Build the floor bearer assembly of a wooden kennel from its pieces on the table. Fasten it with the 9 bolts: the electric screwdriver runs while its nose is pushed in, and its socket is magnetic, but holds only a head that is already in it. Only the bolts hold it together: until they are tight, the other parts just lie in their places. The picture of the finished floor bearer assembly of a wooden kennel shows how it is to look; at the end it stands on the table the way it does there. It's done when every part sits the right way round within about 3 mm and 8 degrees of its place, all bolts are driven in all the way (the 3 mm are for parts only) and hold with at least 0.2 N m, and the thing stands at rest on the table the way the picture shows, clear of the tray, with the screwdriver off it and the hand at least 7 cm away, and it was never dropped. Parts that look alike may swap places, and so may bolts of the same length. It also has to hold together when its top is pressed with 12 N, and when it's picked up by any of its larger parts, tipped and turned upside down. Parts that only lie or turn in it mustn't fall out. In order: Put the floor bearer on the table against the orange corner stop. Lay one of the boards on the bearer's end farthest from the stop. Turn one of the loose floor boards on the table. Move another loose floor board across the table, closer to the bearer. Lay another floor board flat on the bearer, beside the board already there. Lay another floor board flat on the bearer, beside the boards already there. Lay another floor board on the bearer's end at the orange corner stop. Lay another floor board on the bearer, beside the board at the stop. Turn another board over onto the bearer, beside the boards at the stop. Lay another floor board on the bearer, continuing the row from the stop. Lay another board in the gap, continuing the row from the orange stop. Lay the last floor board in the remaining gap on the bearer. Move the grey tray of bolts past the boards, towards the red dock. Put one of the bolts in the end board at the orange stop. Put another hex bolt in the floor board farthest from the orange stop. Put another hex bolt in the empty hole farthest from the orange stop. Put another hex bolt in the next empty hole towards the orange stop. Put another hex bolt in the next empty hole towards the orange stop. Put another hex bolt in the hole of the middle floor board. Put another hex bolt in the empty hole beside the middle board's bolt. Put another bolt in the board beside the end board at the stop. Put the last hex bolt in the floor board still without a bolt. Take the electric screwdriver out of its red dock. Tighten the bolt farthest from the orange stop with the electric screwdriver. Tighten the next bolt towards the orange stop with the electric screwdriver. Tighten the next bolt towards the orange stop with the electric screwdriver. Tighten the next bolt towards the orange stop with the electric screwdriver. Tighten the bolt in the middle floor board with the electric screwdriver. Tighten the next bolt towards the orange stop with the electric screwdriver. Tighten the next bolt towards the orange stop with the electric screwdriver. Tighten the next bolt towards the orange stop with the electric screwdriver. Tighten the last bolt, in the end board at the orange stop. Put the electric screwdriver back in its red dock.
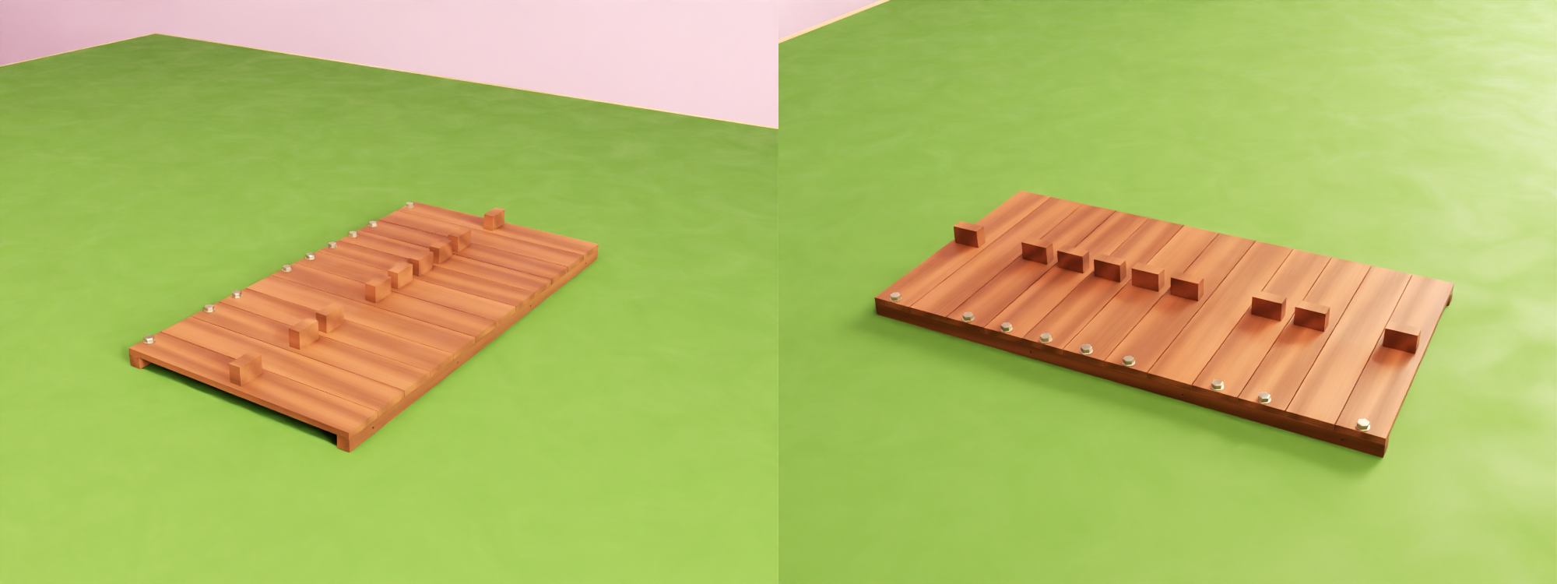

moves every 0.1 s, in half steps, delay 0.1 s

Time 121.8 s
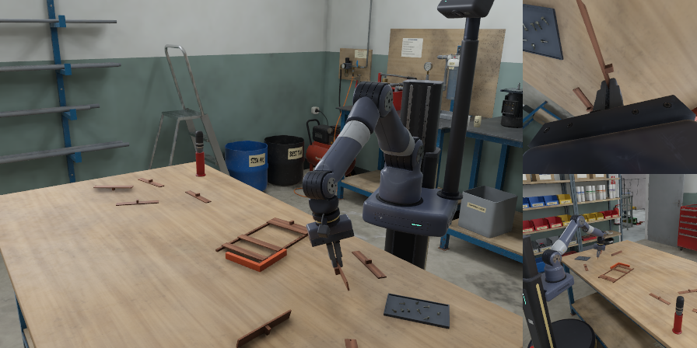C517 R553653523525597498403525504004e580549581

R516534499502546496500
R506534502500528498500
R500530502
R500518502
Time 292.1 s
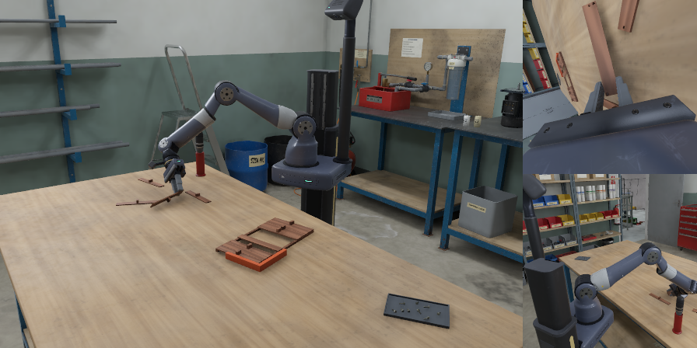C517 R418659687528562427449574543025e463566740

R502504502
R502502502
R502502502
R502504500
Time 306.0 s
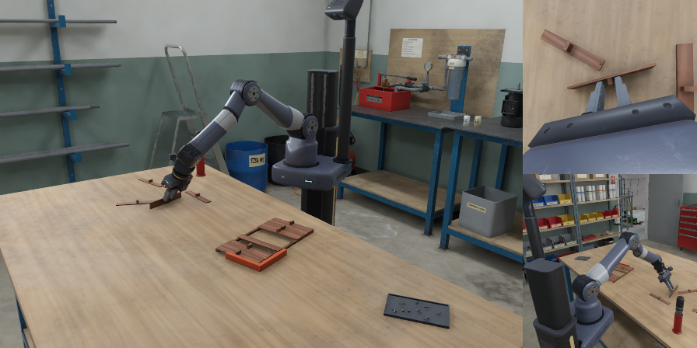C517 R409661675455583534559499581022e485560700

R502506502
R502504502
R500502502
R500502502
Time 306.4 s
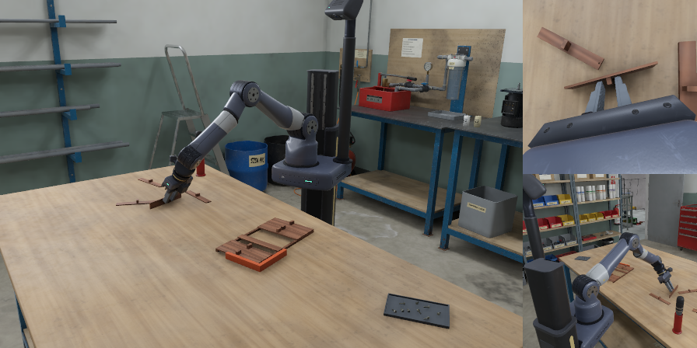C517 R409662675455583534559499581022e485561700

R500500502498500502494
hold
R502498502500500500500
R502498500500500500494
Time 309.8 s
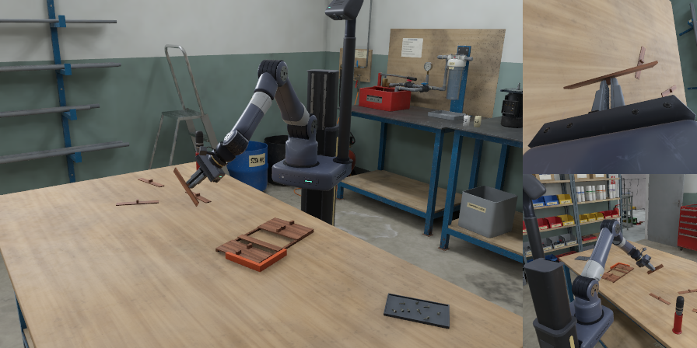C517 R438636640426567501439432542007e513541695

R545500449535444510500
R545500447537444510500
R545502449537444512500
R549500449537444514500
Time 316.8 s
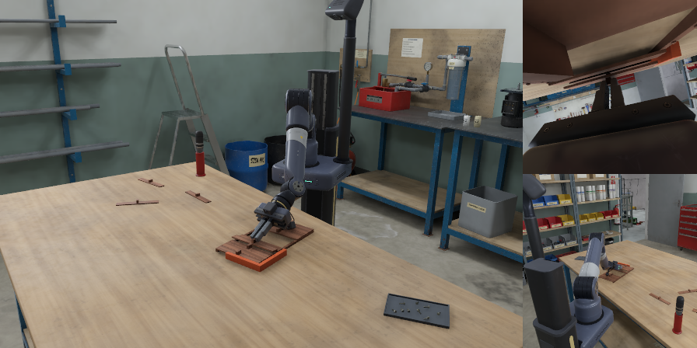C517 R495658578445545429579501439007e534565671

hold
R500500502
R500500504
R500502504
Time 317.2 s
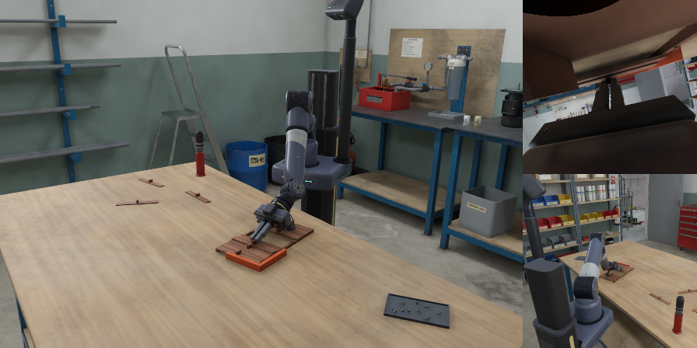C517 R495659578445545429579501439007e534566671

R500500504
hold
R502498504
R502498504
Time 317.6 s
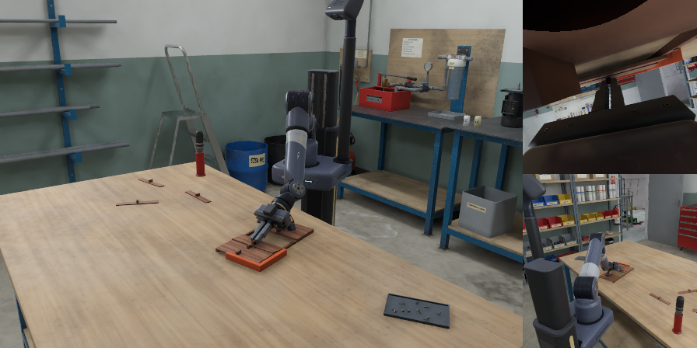C517 R495659578445545429579500439007e534566671

R502500504502500500500
R500500504504500498500
R500500502506500496500
R498498502508500493500
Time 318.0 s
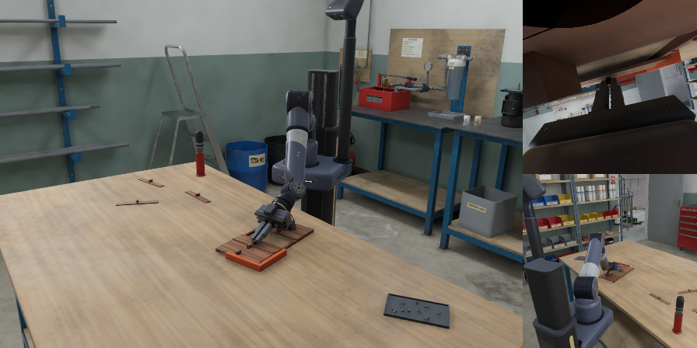C517 R495660579446547430579501439007e534565671

R498498502510500493500
R498498502508500493500
R500498500506500494500
R500498500504500496500
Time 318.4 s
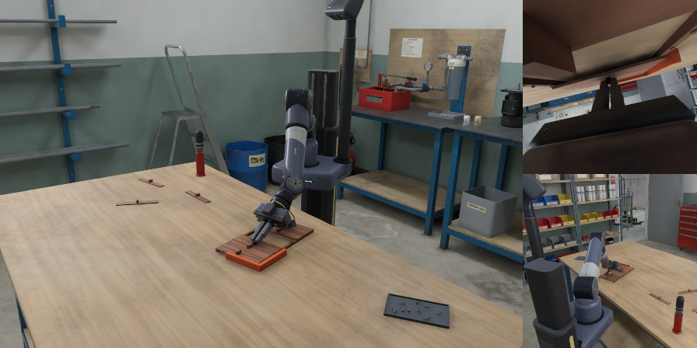C517 R495660579448554433579501439007e534564672

R498498502
hold
R498500504
R498502504
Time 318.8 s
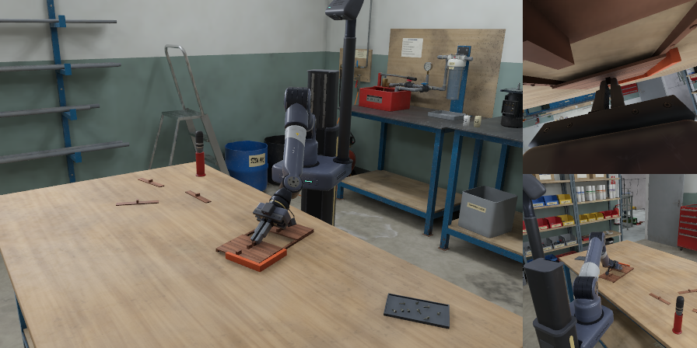C517 R495660578449555434579500439007e533564672

hold
hold
R498502502
hold
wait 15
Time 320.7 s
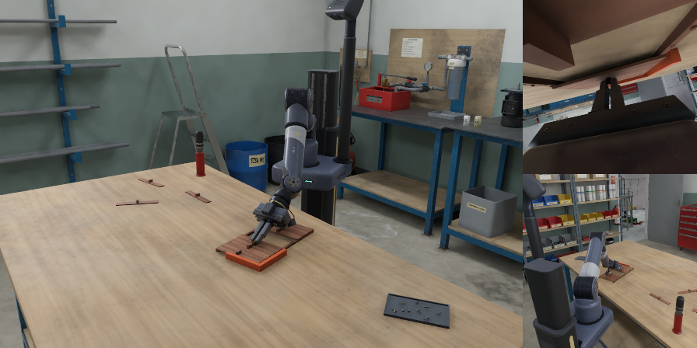C517 R495660578449555434579500439007e533564672

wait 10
R498502502502500500507
hold
hold
hold
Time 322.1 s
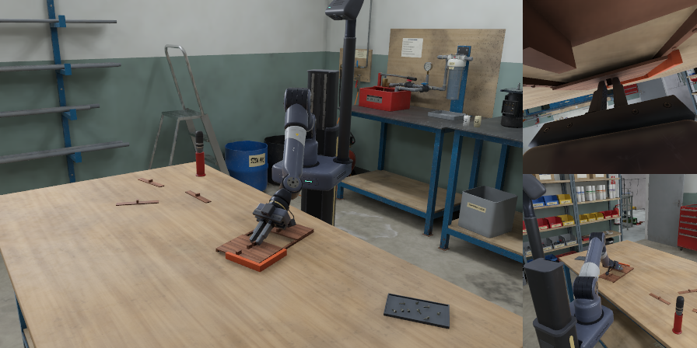C517 R495660578449556434579501439014e533564672

hold
R500494502
R500490502
R500486502
R500480502
R498476502
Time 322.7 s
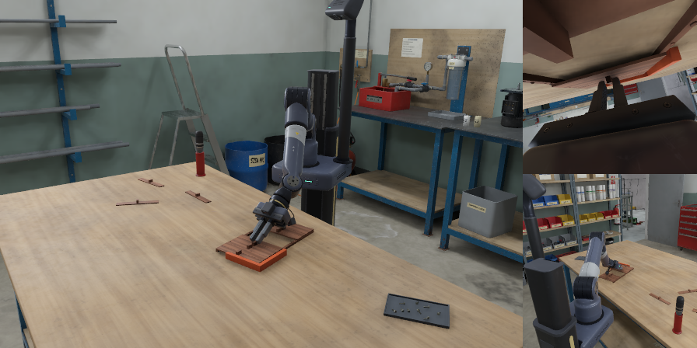C517 R495659578449556434579501439014e533562673

R498476504
R498480504
R500484504
R500490504
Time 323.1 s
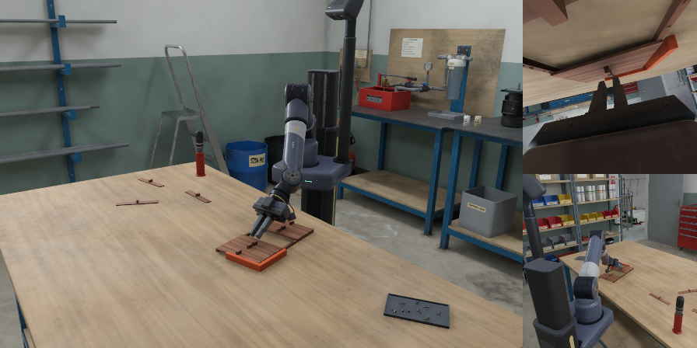C517 R495654579449556434579501439014e534559674

hold
R498498502
hold
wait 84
R500494502498502500500
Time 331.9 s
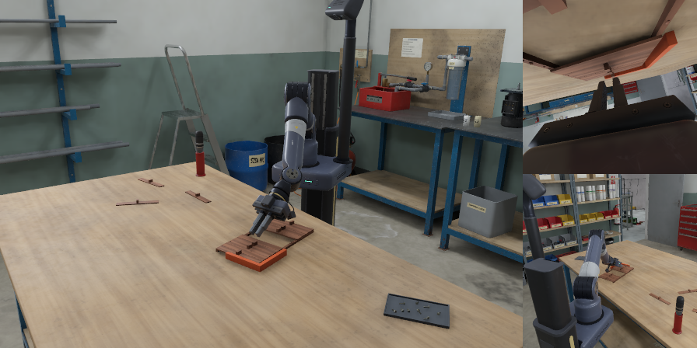C517 R495654579449556434579501439014e533559675

R496478504498506498500
R489460511496510494517
R464456528487524489500
R437464550481538483500
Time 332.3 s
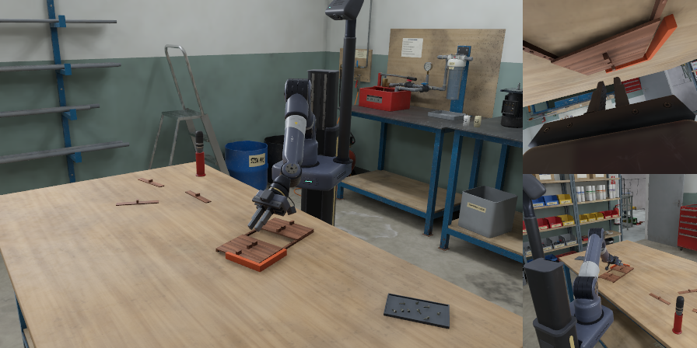C517 R491647582445555437573494432026e533555677

R424474561477548479500
R418484565474554476500
R420494565472556476500
R418500567470560476500
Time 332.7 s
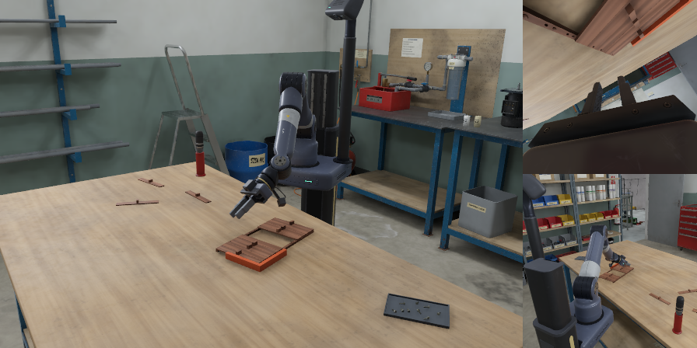C517 R474644595432555451538469413031e528551681

R424502565471558478500
R424500565469560478500
R428498563469558478500
R430498563469558478500
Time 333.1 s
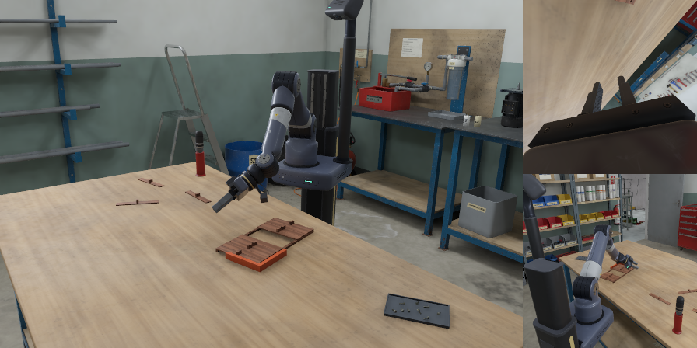C517 R457644609424558470492445417031e521550683

R432500563469558480500
R434500562469558480500
R434500560467558480500
R434500558467558482500
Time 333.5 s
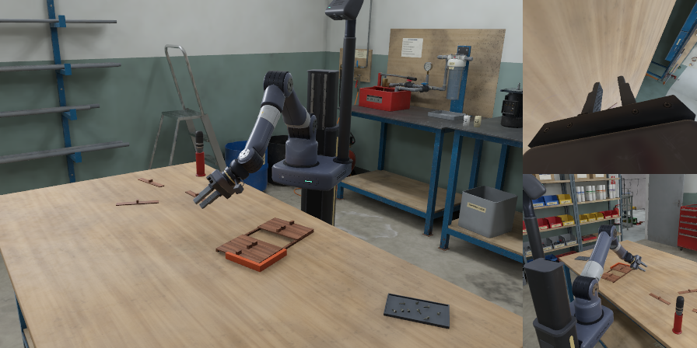C517 R443645622425565488450432446031e514551686

R432502559467558482500
R434500558467556482500
R432498561467558482500
R432498561467558482500
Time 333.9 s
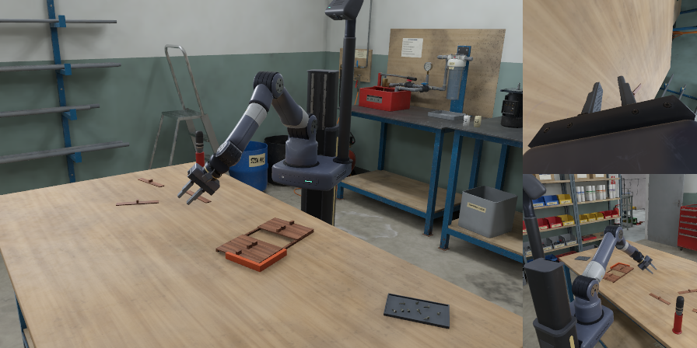C517 R428645635432574503427433492031e505552690

R434502560467558484500
R438502560467558484500
R436502560465558482500
R432502561465558482500
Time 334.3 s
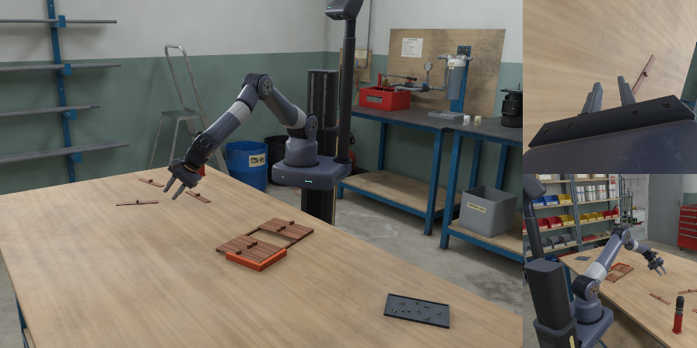C517 R413646648446584510426447542031e494554696

R432502559467556484500
R430498559467556484500
R426498561467552484500
R422500561469550484500
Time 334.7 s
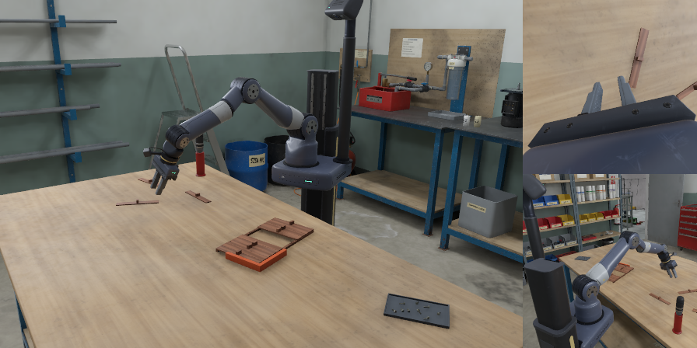C517 R397646661461592507448472580031e482560704

R422504563471546486500
R424506563471544486500
R437518552475536488500
R452534539481528491500
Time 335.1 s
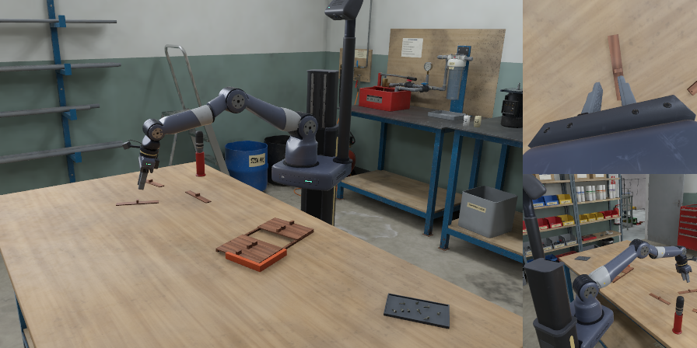C517 R381649673473596498476495597031e470573713

R475538520490516497500
R493532509
R500520502
R502506502500500500500
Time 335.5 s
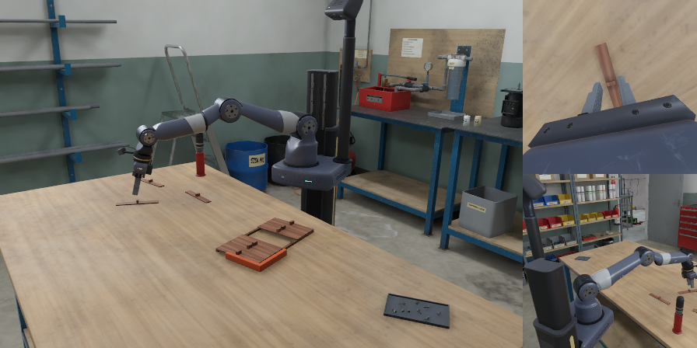C517 R377656676475597496483500598031e466579715

hold
hold
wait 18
R502504502
R502512500
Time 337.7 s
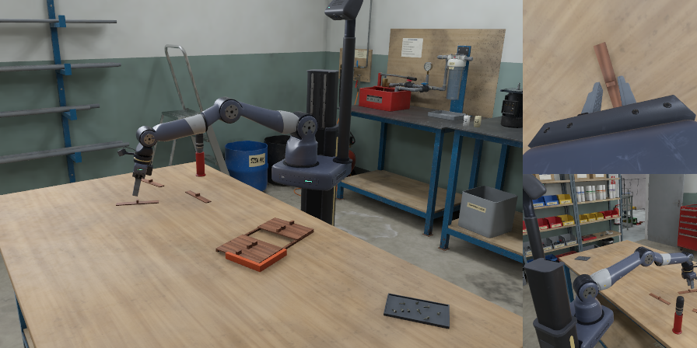C517 R378656676475597496483500598031e466580715

R502518500500498500500
R502518500
R502516500
R502512500500500500494
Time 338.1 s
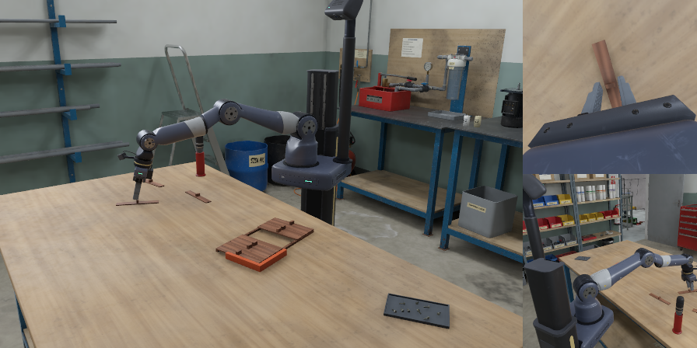C517 R378661676475597496482500598031e466582715

R502510500
R502508500500500502496
R502506500
R502504502
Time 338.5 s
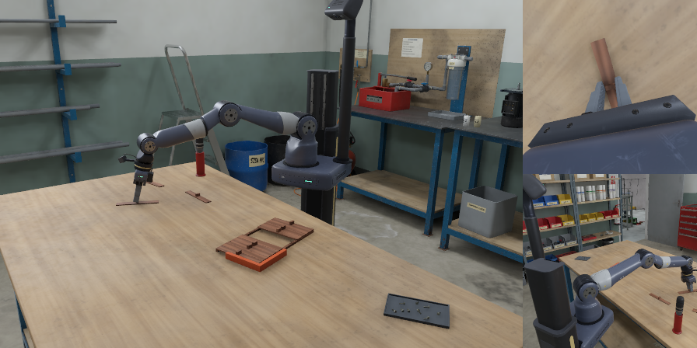C517 R378663676474597496482500598022e466583714

R500502502
hold
hold
R502498502500500500494
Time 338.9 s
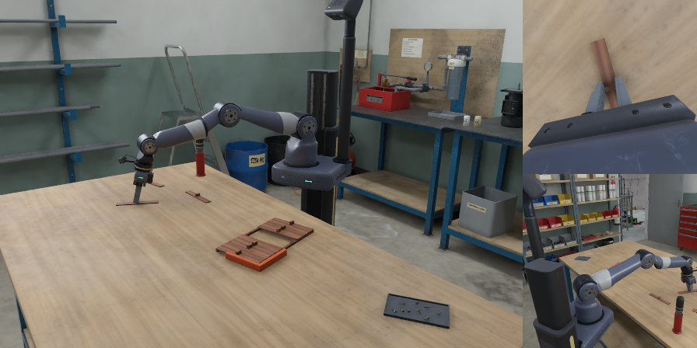C517 R378664676474597496482500598022e466583714

hold
hold
R502498500500500500494
hold
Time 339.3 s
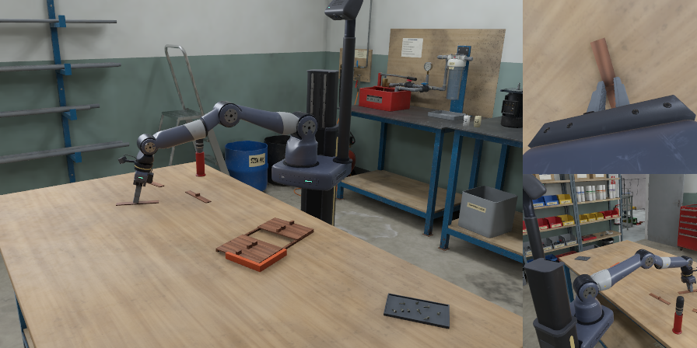C517 R378664676474597496482499598017e466584714

R502498502498500500494
R502498502
R502498502500500500500
hold
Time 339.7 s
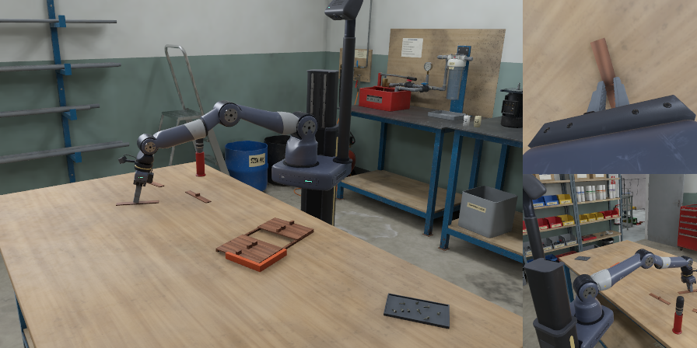C517 R378663676475597495482500598017e466583714

hold
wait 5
R500488500
R500468500500498500500
R506444496500492500500
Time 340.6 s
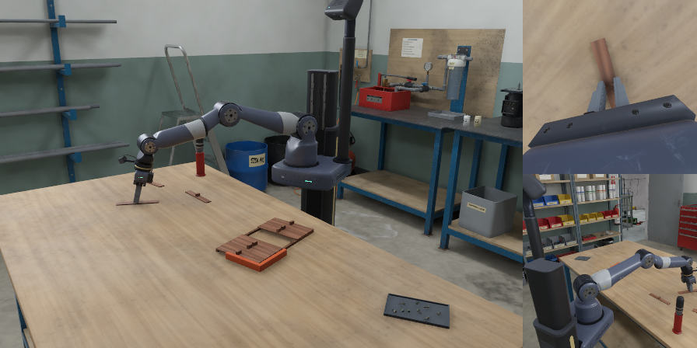C517 R378662676475597495482500598017e466582715

R519426487502484498500
R540426473502474496500
R561446458502468496500
R577464449502464498500
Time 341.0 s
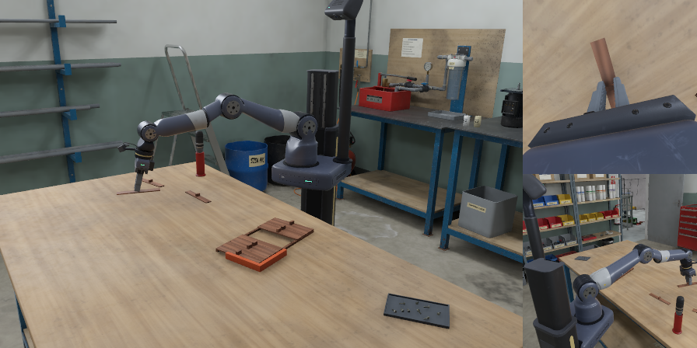C517 R383648671477597492467500594017e471569713

R583480447504464498500
R585490444502462496500
R583500445502460496500
R583502445502458498500
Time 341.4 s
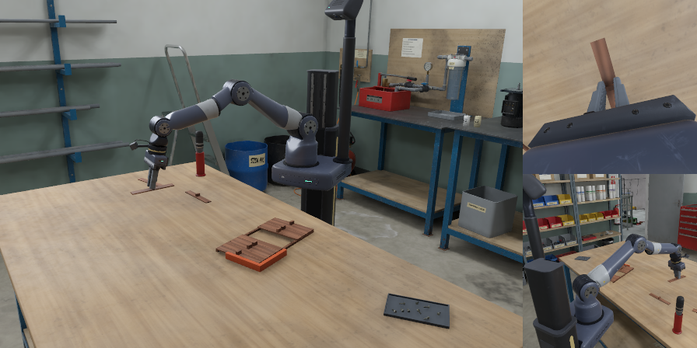C517 R401644659482598489442499581017e479559709

R588500442502456498500
R586498442502456496500
R584500440502456496500
R582500441500456498500
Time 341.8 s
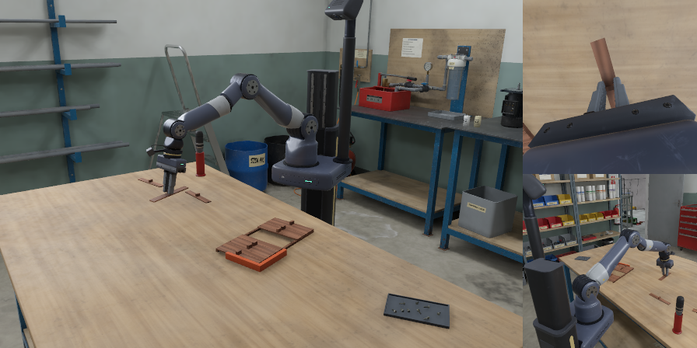C517 R420645646488598485418499557017e487554704

R588500442500454498500
R589500444500454498500
R589498444500452498500
R587498444500452498500
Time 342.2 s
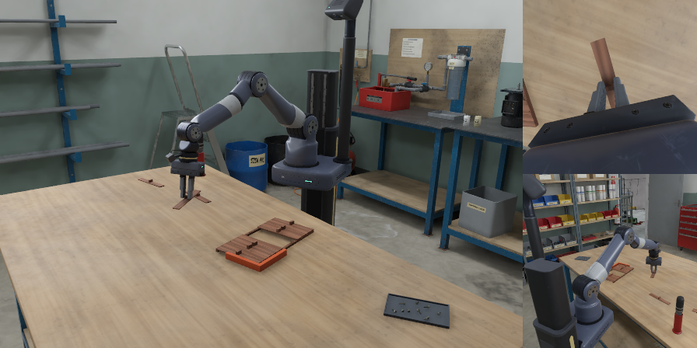C517 R439645633495598482403500526017e495551698

R585496444498452498500
R583494447498454498500
R585492444498454496500
R586494442498456498500
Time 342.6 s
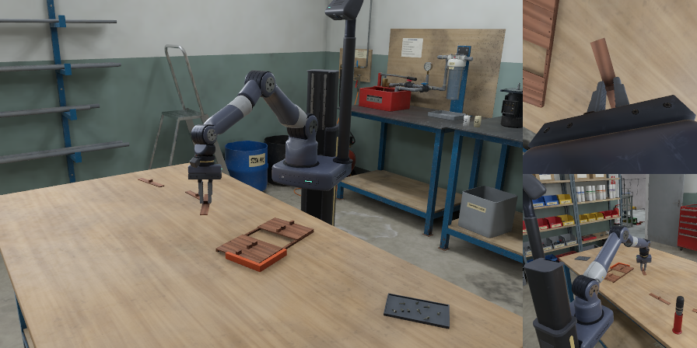C517 R457644620503598481401501489017e502552692

R586498442496458498500
R588500440496456498500
R584500442498458498500
R584500442496460498500
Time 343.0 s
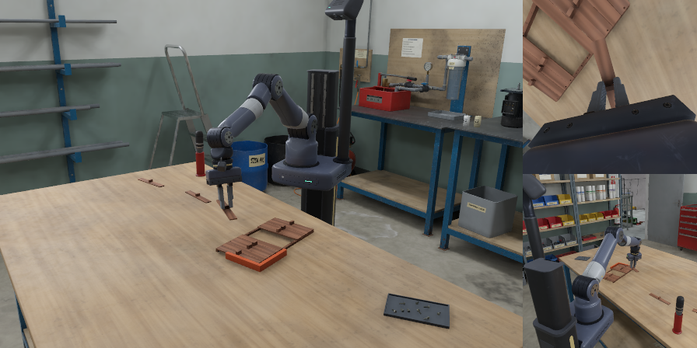C517 R476644607511598481410502457017e509555685

R583502445496460498500
R581506449496462498500
R581514449496466496500
R571522455496470496500
